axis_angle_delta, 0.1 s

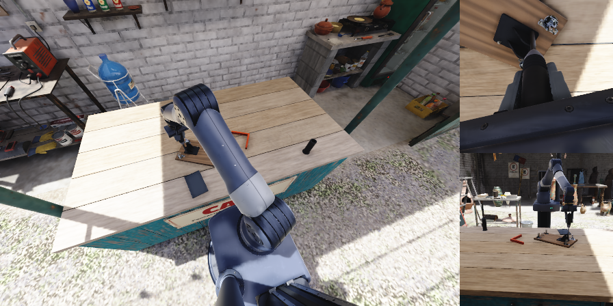R 645 226 927, 19 5 -98, -29 96 -1, 32. Base. Camera 9 132 1604, 54 -18 -82, -31 -95 0

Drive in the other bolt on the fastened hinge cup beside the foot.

position: -0.1 0.0 -0.5; rotation: 0.96 0.27 -0.01 0.5; gripper: 0.0
base: 0.0 0.0 0.0
